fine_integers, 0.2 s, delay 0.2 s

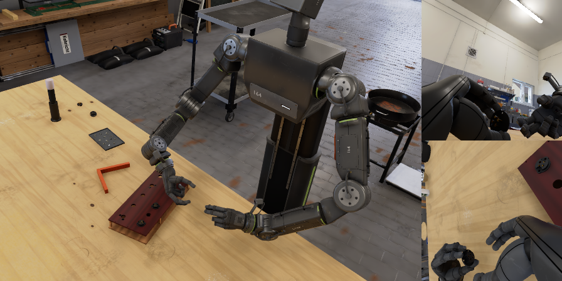R 439 -59 904, -35 93 -7, 56 15 -81, 42, tips 12 12 105, 20 67 105, 5 67 105, -8 34 55, -18 33 50. L 430 27 887, 33 -93 -18, -71 -11 -70, 26, tips 13 -12 105, 20 -52 105, 5 -51 106, -8 -35 50, -18 -34 45. Base. Camera 1133 597 1787, -63 -53 -57, -68 73 8
43864,-5894,90425,-14495,-7739,-1985,4229,1239,1183,10468,2022,6662,10522,527,6682,10548,-801,3401,5519,-1802,3272,4998,42998,2676,88735,11836,-18774,18010,2643,1281,-1232,10485,1959,-5198,10548,476,-5072,10588,-825,-3531,5038,-1821,-3401,4546,0,0,0

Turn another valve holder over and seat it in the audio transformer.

43649,-3583,90395,-14393,-7071,-2014,4230,1314,1249,10466,2019,6673,10522,524,6687,10544,-804,3426,5446,-1782,3291,4953,43873,979,90198,11796,-16453,19419,1159,1342,-2040,10453,1920,-4832,10452,541,-4657,10439,-826,-3533,5047,-1787,-3394,4478,0,0,0
